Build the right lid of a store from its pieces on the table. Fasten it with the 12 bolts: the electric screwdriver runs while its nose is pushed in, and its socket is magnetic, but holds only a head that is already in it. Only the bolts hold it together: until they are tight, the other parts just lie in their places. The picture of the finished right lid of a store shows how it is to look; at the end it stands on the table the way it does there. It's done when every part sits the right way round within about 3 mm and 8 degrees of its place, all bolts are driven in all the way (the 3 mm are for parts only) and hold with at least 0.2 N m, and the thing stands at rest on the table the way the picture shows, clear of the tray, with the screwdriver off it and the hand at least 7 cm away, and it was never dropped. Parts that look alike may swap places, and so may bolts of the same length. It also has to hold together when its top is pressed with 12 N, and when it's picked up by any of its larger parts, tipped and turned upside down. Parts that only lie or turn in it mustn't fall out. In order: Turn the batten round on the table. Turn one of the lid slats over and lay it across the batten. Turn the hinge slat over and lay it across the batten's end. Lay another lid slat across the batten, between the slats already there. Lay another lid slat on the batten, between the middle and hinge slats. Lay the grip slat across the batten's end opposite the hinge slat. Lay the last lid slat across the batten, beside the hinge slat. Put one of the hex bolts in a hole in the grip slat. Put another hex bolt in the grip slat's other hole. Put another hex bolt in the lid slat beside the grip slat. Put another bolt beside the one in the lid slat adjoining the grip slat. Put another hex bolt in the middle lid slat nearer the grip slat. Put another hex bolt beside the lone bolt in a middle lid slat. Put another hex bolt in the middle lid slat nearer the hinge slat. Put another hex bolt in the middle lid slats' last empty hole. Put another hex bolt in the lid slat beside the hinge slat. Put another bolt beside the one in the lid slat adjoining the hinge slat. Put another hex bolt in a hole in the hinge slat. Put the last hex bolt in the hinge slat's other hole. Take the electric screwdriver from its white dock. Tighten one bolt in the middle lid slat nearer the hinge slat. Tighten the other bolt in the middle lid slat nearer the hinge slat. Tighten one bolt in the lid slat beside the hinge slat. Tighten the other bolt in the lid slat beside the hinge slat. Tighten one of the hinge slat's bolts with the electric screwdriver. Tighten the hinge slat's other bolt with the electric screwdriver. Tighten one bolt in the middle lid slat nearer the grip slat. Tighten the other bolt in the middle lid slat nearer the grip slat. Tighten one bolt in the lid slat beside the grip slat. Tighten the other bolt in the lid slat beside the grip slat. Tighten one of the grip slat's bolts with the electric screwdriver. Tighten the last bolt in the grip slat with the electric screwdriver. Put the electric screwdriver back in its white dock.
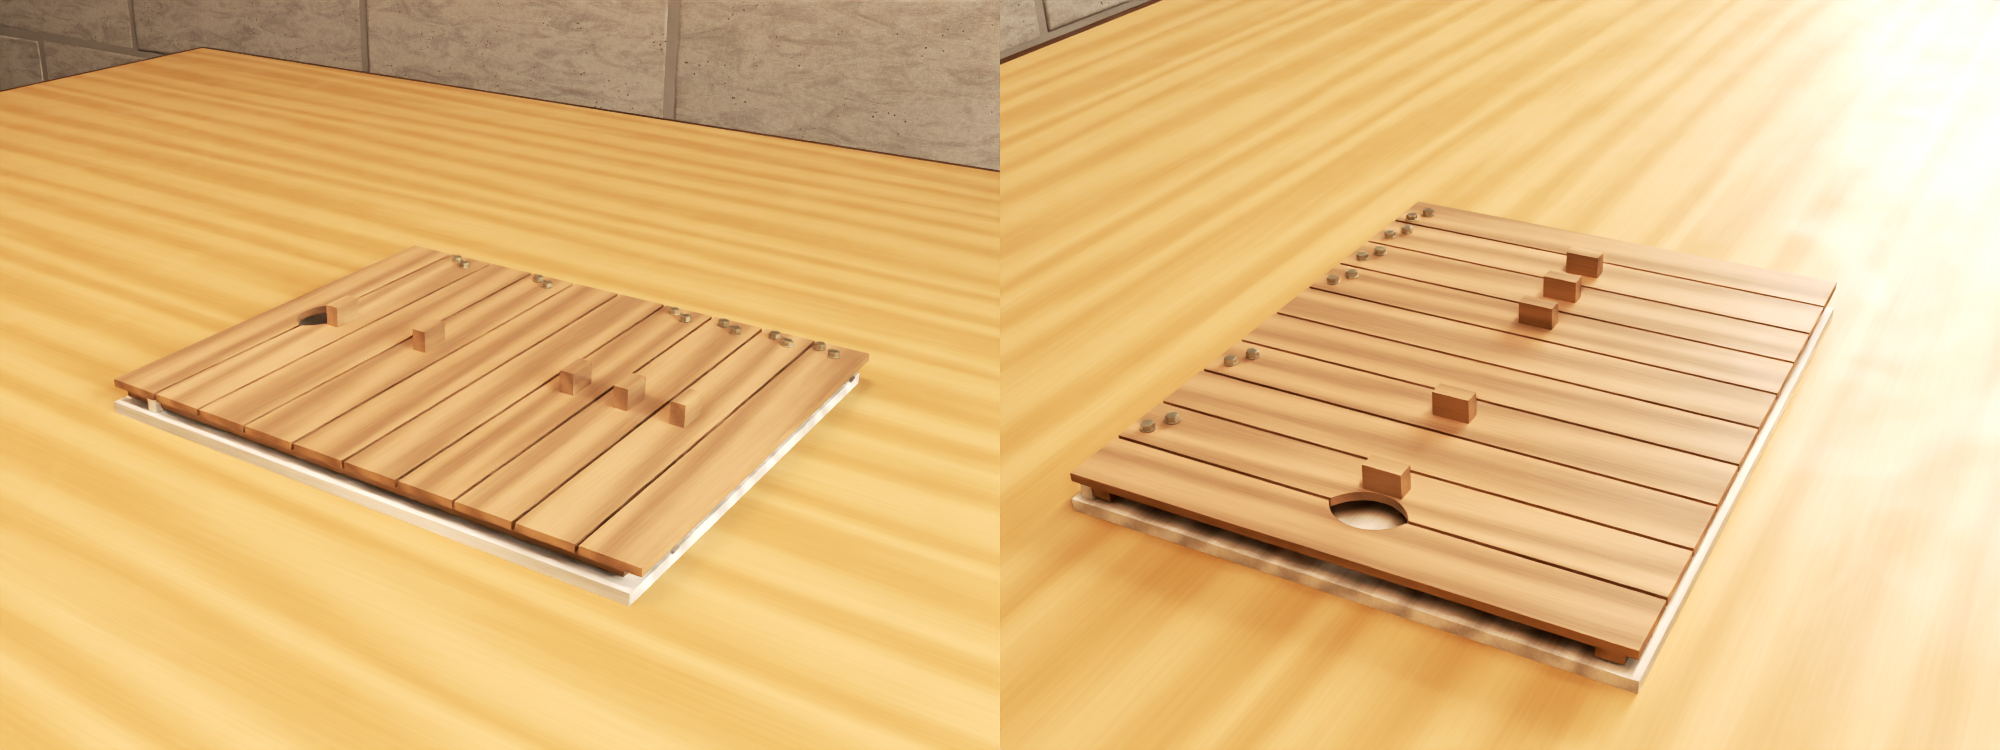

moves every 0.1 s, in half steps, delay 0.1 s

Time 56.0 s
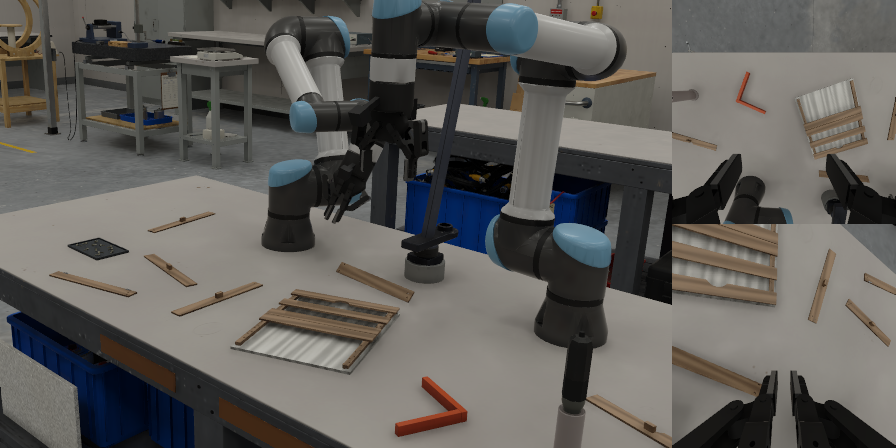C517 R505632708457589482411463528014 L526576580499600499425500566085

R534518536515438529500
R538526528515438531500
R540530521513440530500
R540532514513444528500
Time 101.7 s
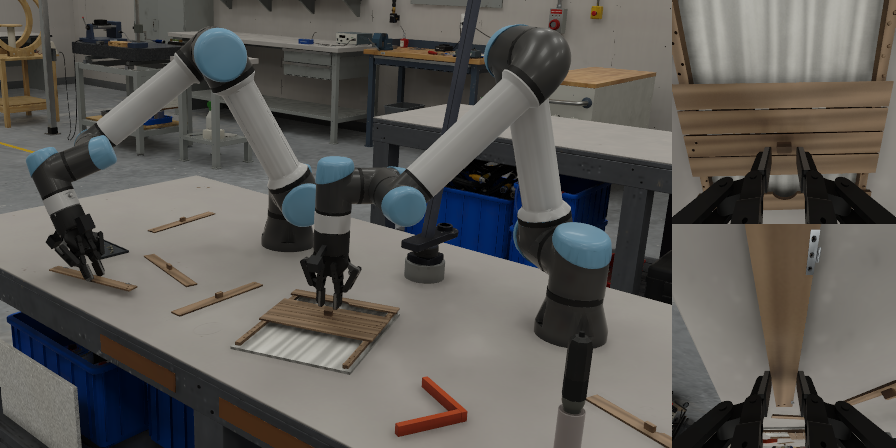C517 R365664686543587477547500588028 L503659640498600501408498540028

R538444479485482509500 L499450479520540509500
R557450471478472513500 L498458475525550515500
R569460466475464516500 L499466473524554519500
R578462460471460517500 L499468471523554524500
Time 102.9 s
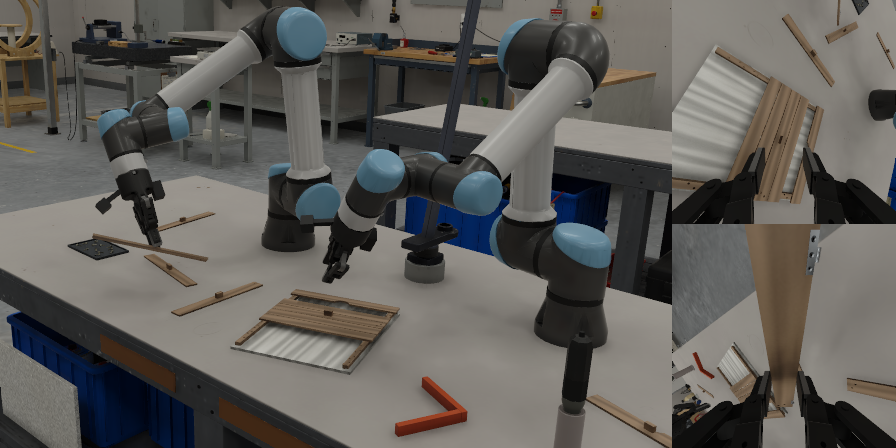C517 R409637663538583460464553576028 L502635623467581548506451587042

R583474458466458520500 L497482470493534560500
R583474458466456518500 L497484470488530561500
R585474458466456520500 L497486470484528560500
R583478458464458520500 L498490475484522556500
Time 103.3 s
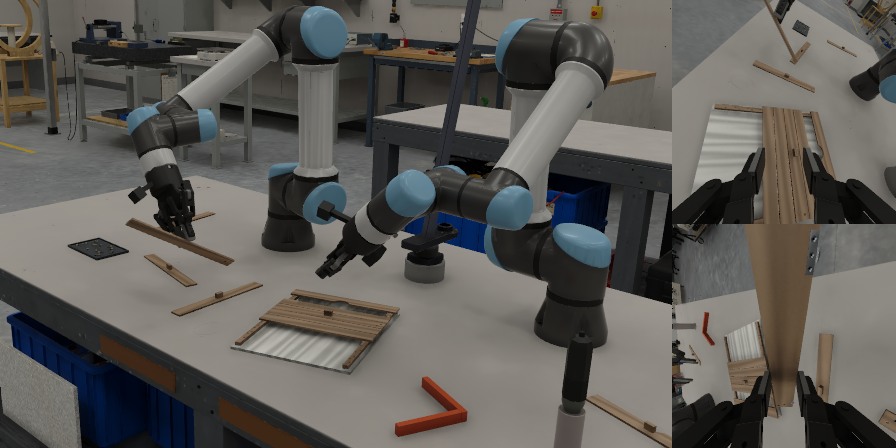C517 R427631654540578452434560545028 L502631617448565555548468582042

R586478456464458520500 L499492479486518548500
R585480458464458520500 L500494485489512534500
R583480458462458519500 L498496491493506521500
R583482458462458519500
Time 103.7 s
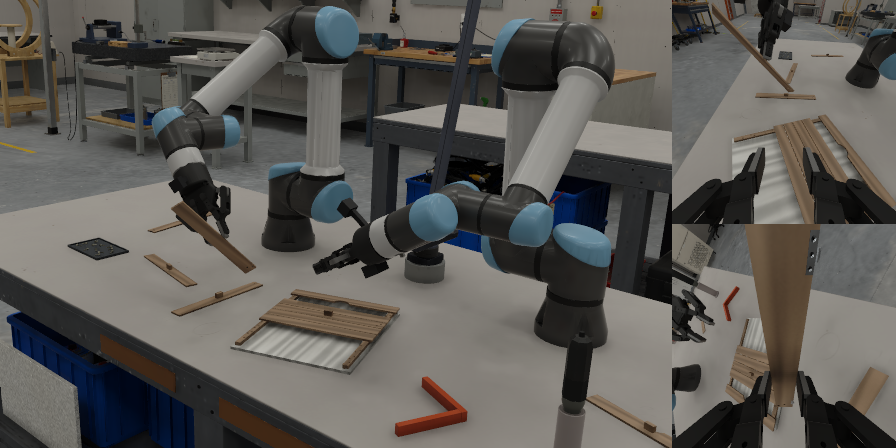C517 R446627645544572446416555505028 L502629612436552557565497576042

R583484458462458519500
R585484458460460519500
R585484460460460519500
R585486460460460519500
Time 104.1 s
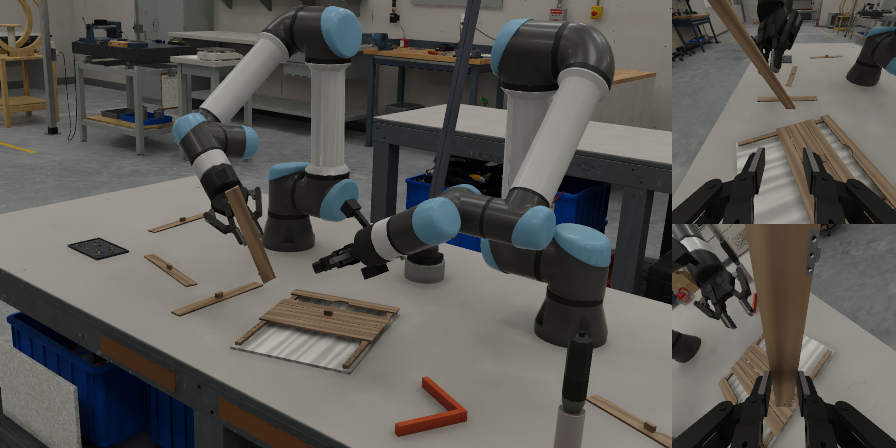C517 R467622634553562442415534459028 L502629612435550557566501575042

R580488461461462517500
R574490463461466515500
R562492468468470512500
R543496478478480507500
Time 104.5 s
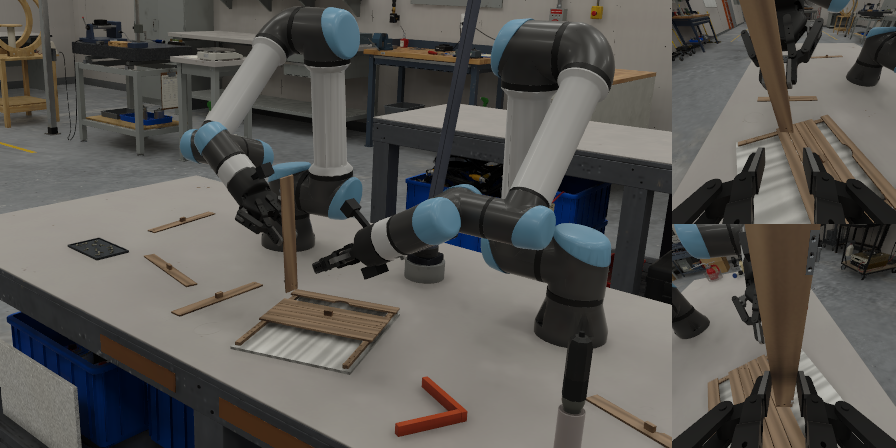C517 R482620627560555442426510433028 L502629612435550557566500575042

R526500486486488505500
R510500494
hold
hold
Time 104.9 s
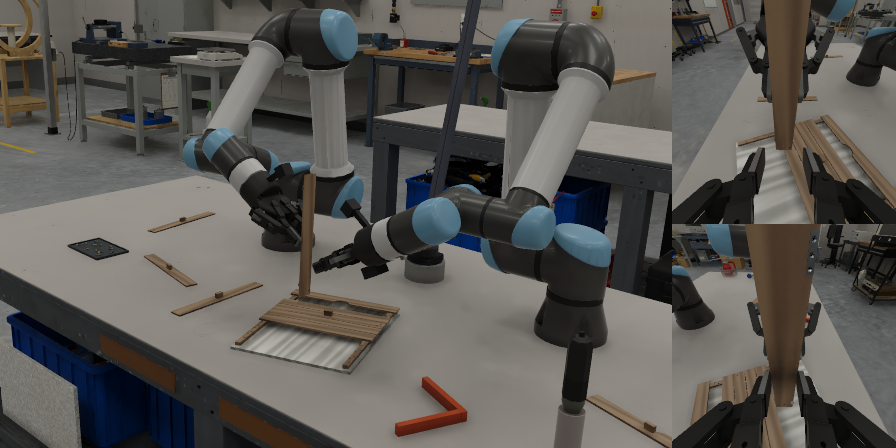C517 R489619623564551442434499425028 L502629612435550557566500575042

hold
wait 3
R501500498
hold
R500500500
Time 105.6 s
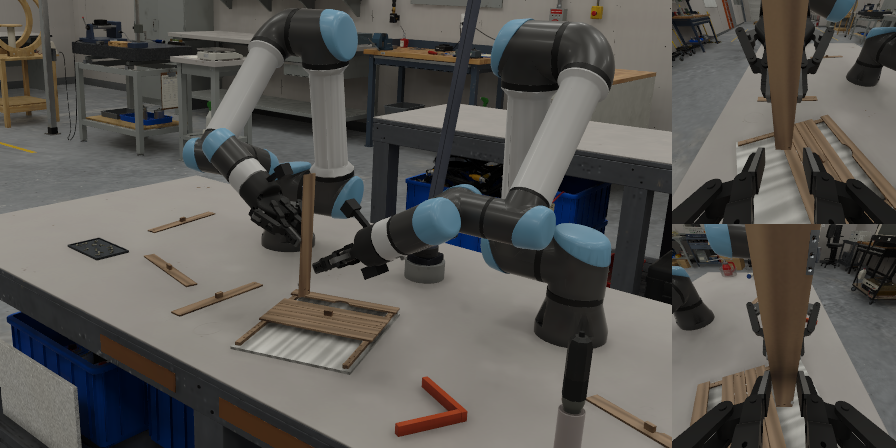C517 R489619623564551442433499425028 L502629612435550557566500575042

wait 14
L498502501
L495504505
L487508509
L481514516499500502500
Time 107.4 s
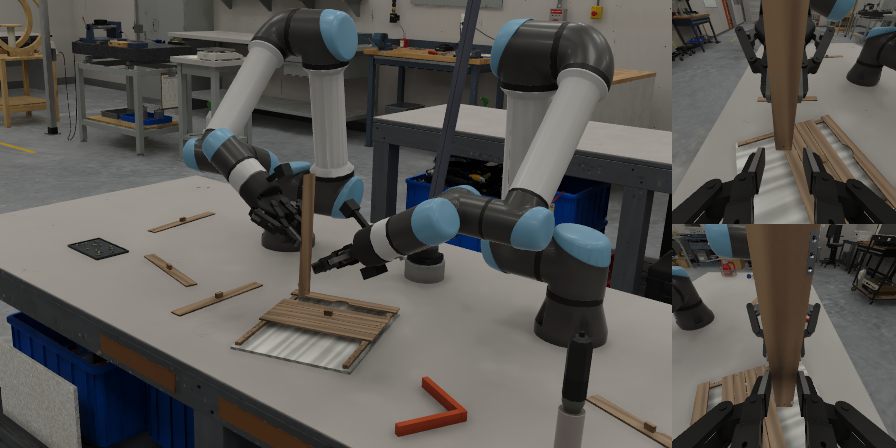C517 R489619623564551442433499425028 L501629612435550557566500575042

L476518521
L474518522
L476516521501502502500
L481512516
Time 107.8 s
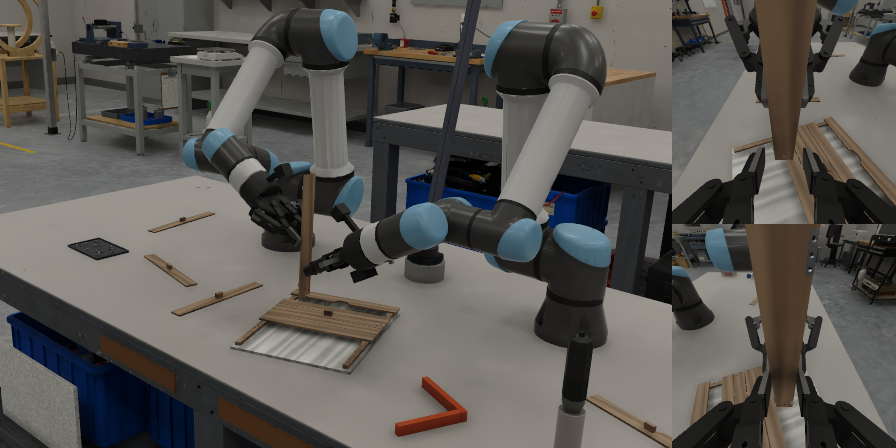C517 R489619623564551442433499425028 L496633616435550557566501575042

L489508512
L494506507
hold
hold
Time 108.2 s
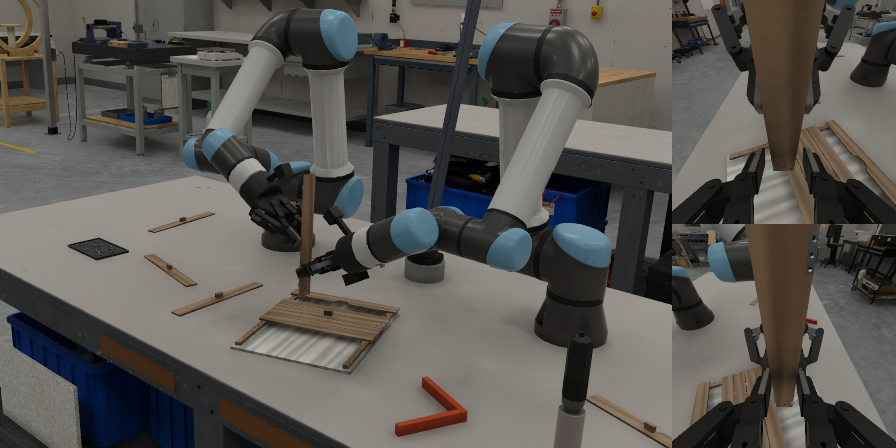C517 R489619623564551442433499425028 L493635619435549558567501574042

L500500500500500500460
L500500500500500500460
L500500500500500500463
hold
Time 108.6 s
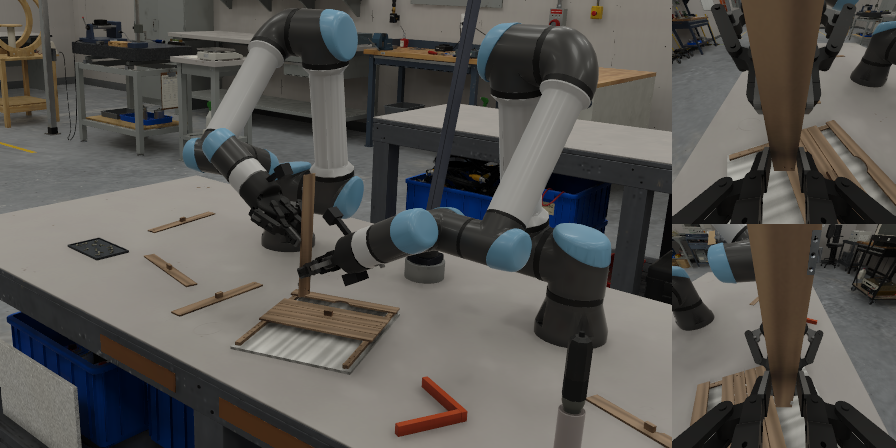C517 R489619623564551442433499426028 L493635619435549558567501574028

hold
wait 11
R500500500498500499514
hold
hold
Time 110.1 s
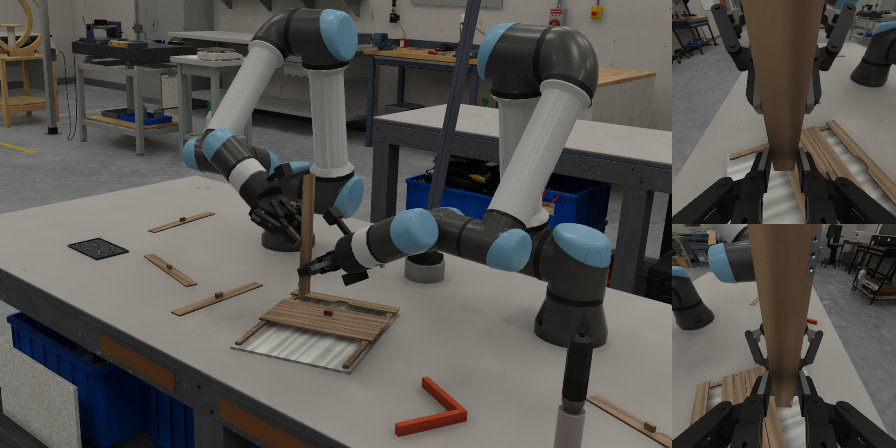C517 R489619623564551442433499425039 L493635619435549558567501574028

hold
R497498503 L501498498
R490494508 L505496495
R479484517 L511492490499500498500
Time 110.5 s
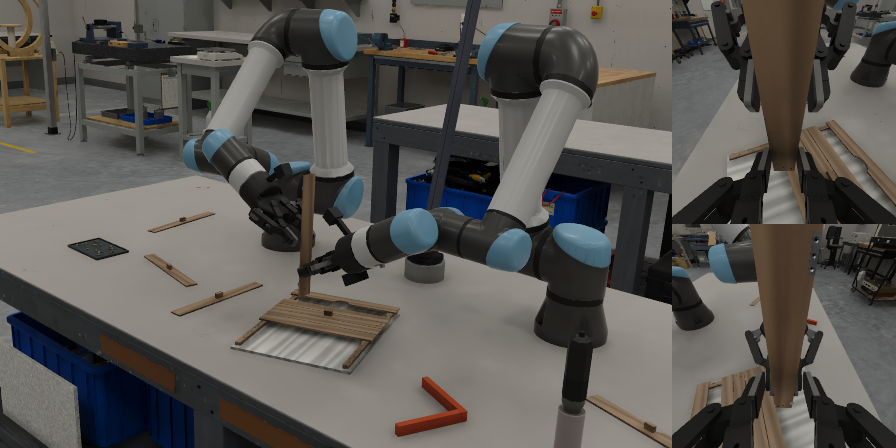C517 R488619624564550442433498425042 L493635619435549558567501574028

R463474530502500501500 L517490484498500493500
R452470543506504502490 L518492478498498483500
R443476553512510501500 L515500473496498466500
R438490563520518501500 L512508470492500450500
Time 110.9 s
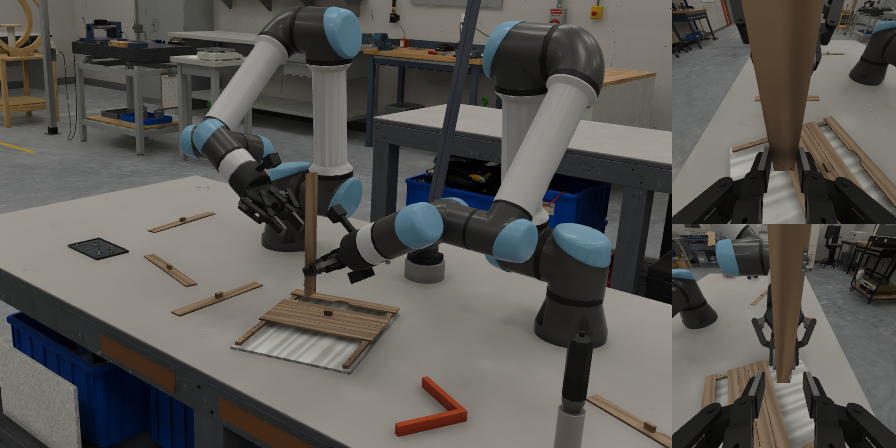C517 R480614631562552442432500427031 L497633615439555557566496575028

R434508570531526502500 L510514470487500439500
R431520573537534501500 L508518469482498433500
R431524573537536501500 L506522469478496434500
R432528571537538501500 L507526467473496437500
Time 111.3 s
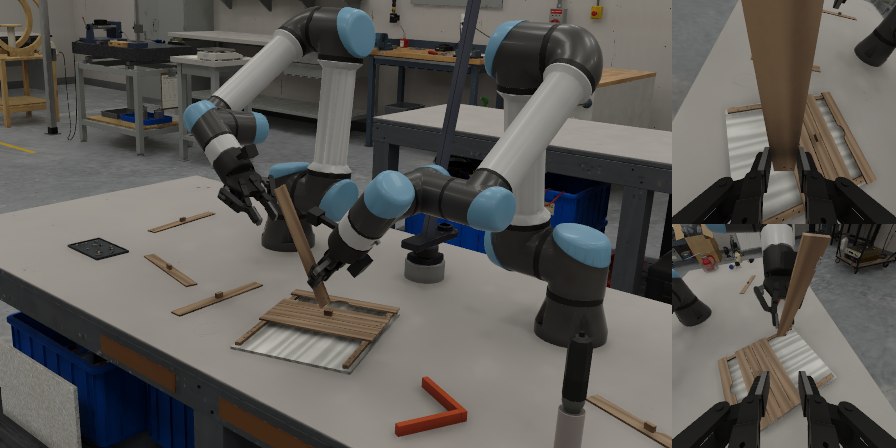C517 R467615645552562442420513442032 L498636609463578551560477577028

R432532571539538502500 L507528465467496438500
R432534571537538501500 L507532465462498441500
R432536571535540501500 L507536465457498443500
R432540571535542501500 L508538463452498446500
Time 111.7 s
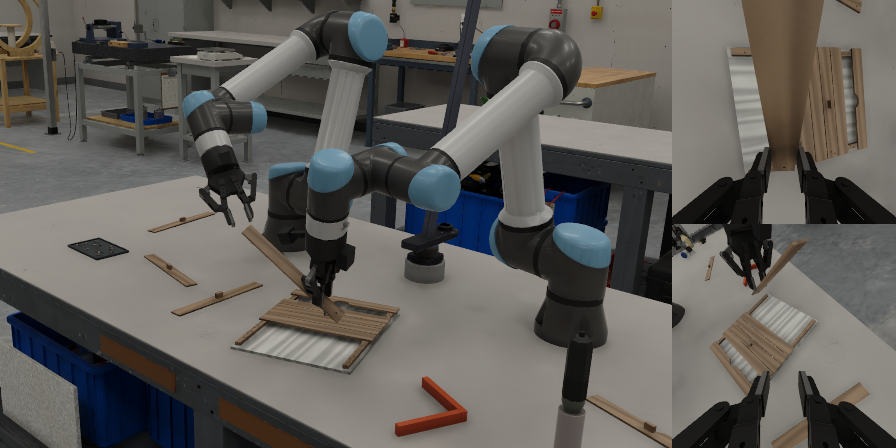C517 R451623662535578448406525476032 L500643600506596527543473586028

R434540572534542503500 L506540462447500451500
R436540572534540503500 L503542466448502460500
R436542572532540502500 L503544472454504470500
R436542572531542502500 L501544480466504479500
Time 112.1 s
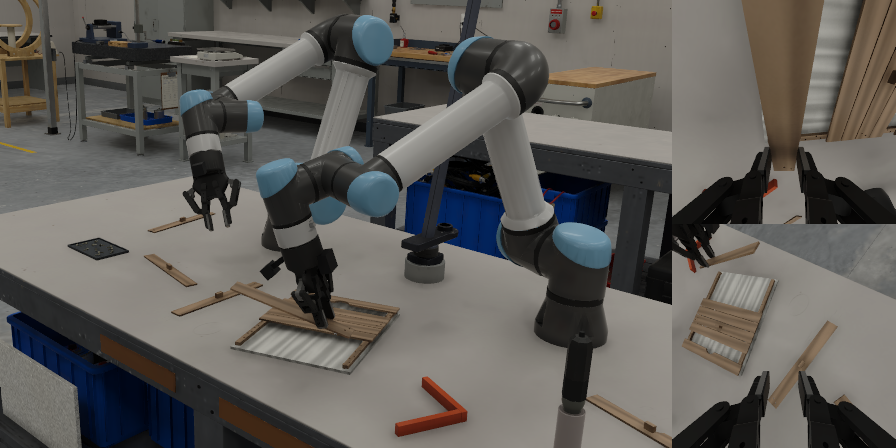C517 R436631678520589460404527512032 L501651592538592493536492593028

R436542570531542502500 L501542490480502489500
R436544570530542504500 L501536496491502496500
R436546570530542504500 L501524498
R438548571528542503500 L498514499498500499500
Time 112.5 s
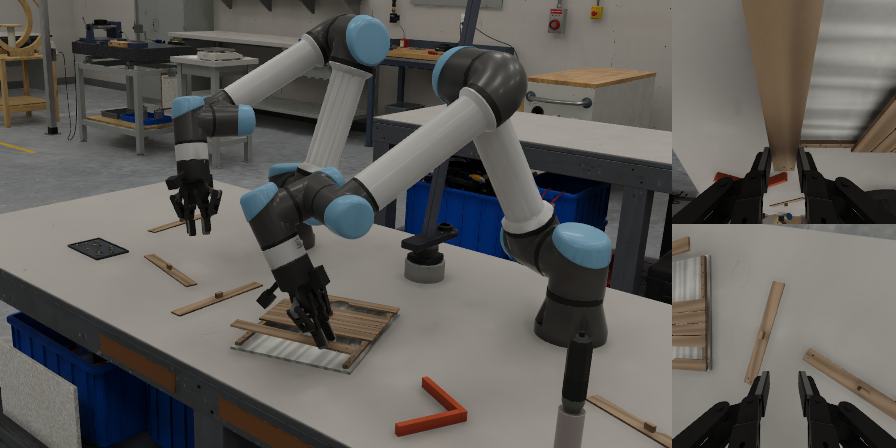C517 R423640693509596474413520545032 L502659590545587481537501593028

R441550569528540505500
R442550565528540505500
R443548560526538505500
R454538548521530506500
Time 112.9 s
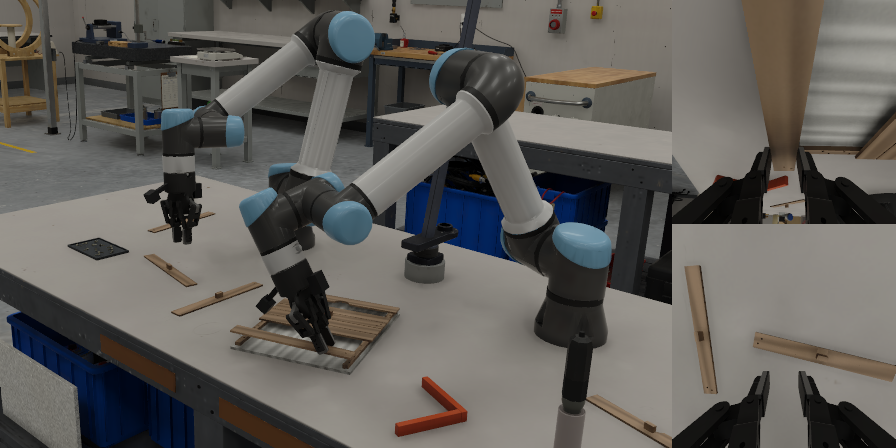C517 R412650707503599489428510569032 L502661590545587480537502593028

R468526535515522504500
R480516520509512504500
hold
R498502501501502502500
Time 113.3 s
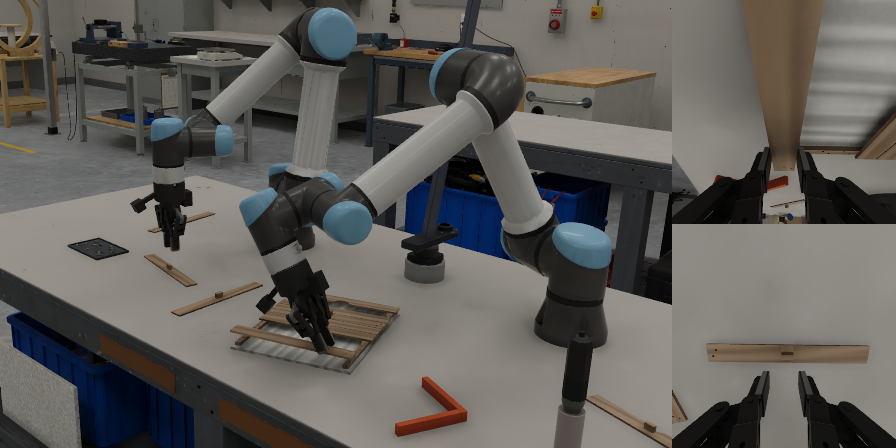C517 R404656715500600500441500581032 L502661590545587481537502593028

hold
hold
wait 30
L500502500
L500504500
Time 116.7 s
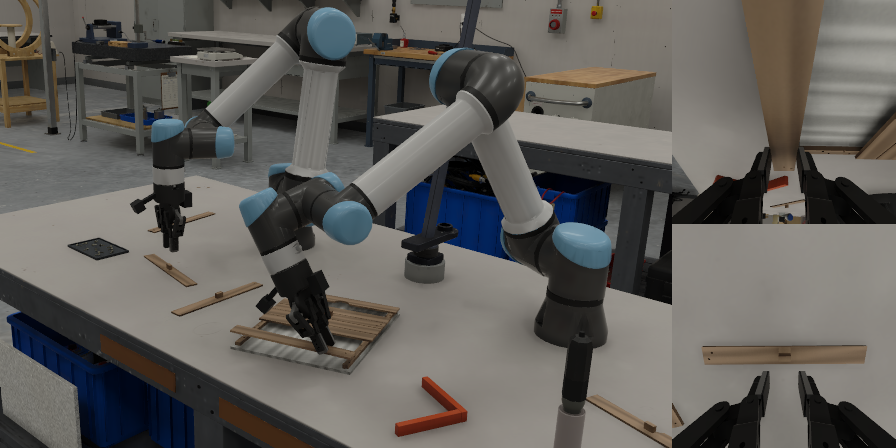C517 R404656715499600501442499581032 L502661590545587481537502593028

L500510500
L500514500502500499500
L499516502
L499516502501500498500
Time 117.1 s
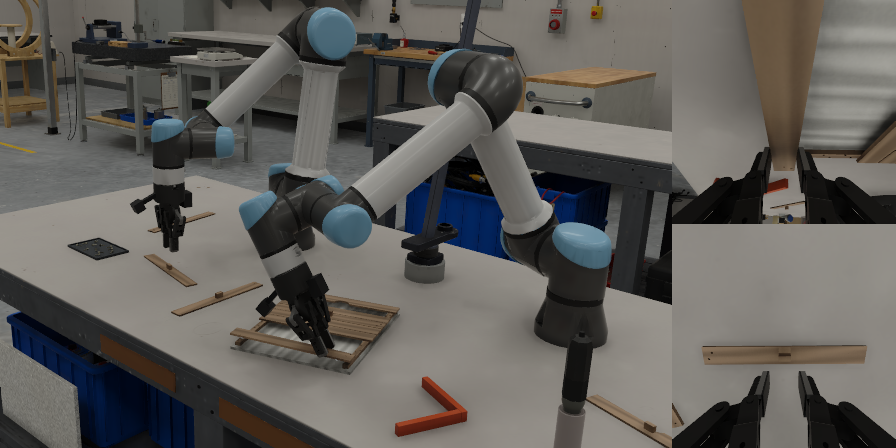C517 R404656715499600501442499581032 L502662590545587481537501593028

L500512500
L500508500
L500504500
L500504500
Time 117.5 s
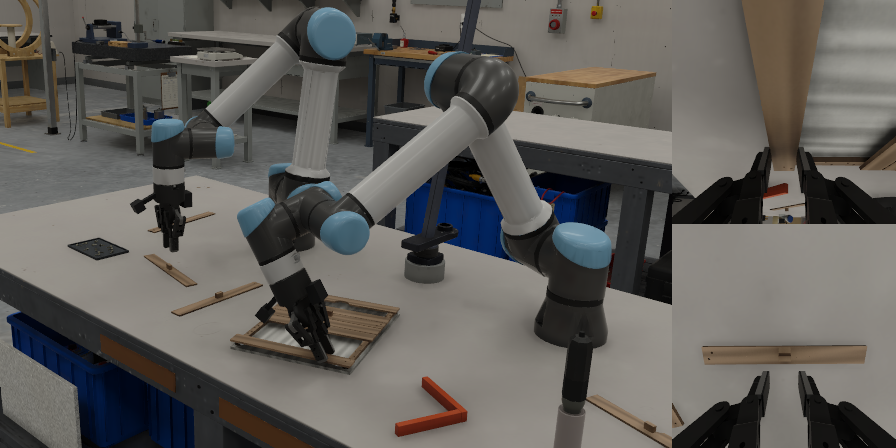C517 R404656715499600501442499581032 L502665590546587481537500593028

hold
hold
L500502500
hold
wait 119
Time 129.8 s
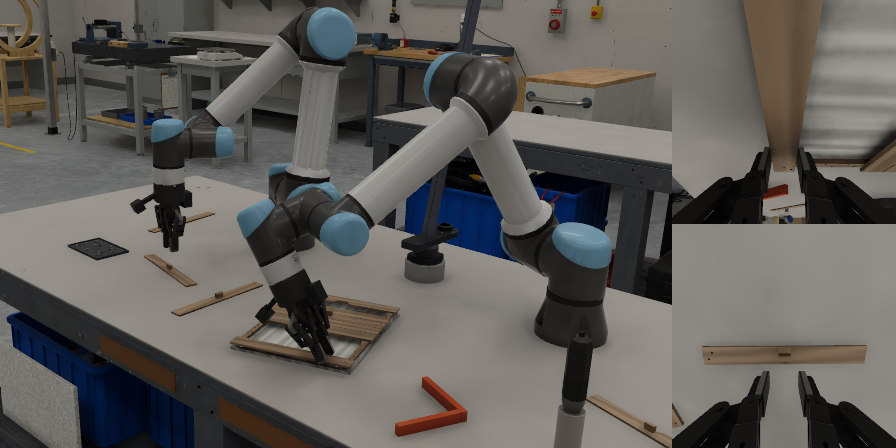C517 R404656715499600501442499581032 L501666590546587481537500593028

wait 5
L500502500500500500514
L500502500500500500510
hold
hold
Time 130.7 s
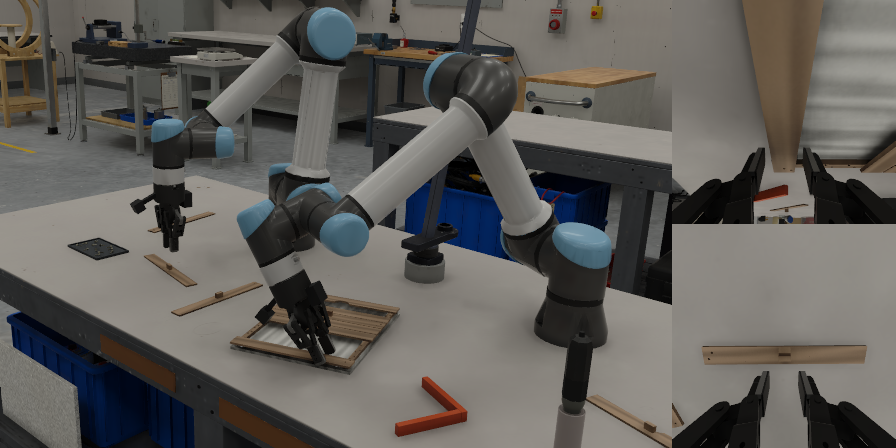C517 R404656715499600501442499581032 L501666590546587481537500593037

R500502500
R498508499
R496518499501500498500
R496528499
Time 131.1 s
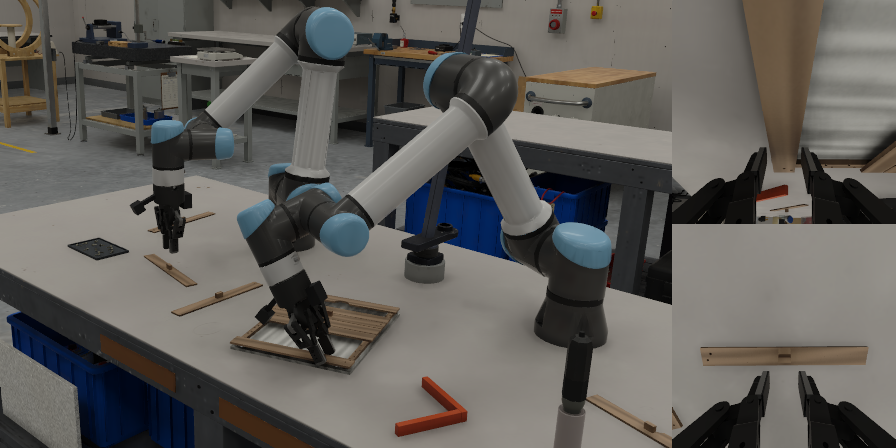C517 R404658715500600501442499581032 L501666590546587481537500593038

R497534497
R497538497
R498534499
R500526500
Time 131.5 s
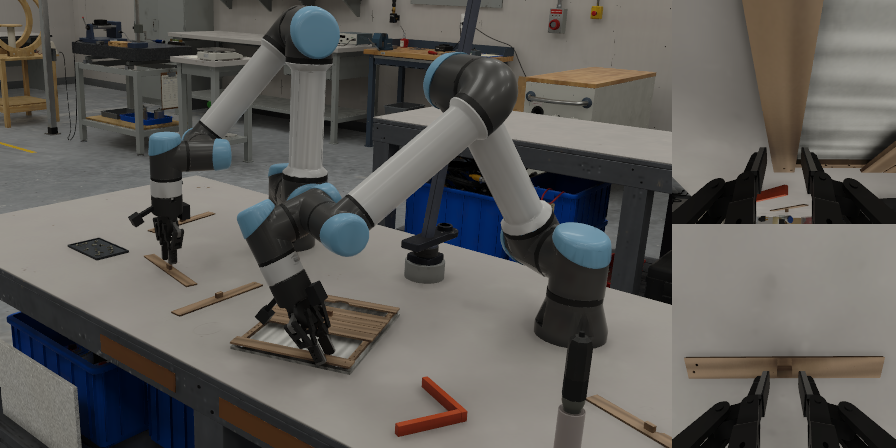C517 R403665714501600501442500581032 L501666590546587481537500593038

R500518500
R500510500
R498504499
hold
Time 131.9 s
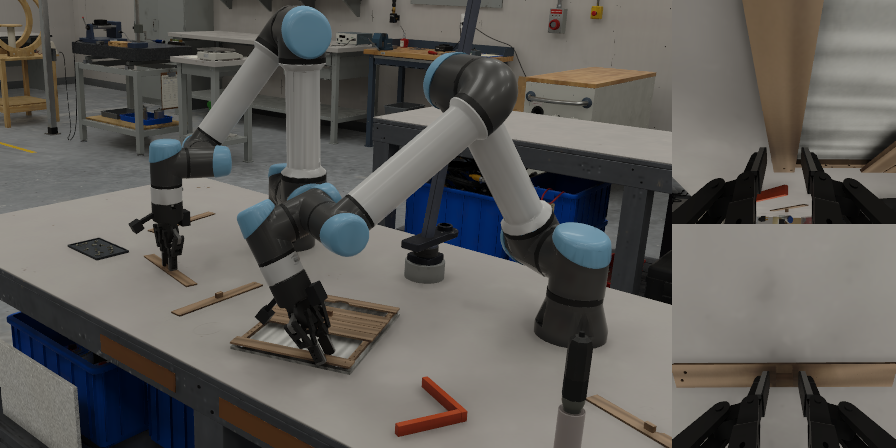C517 R403668714500600501442500581032 L501666590546587481537500593038

hold
R500500500500500500468
hold
hold
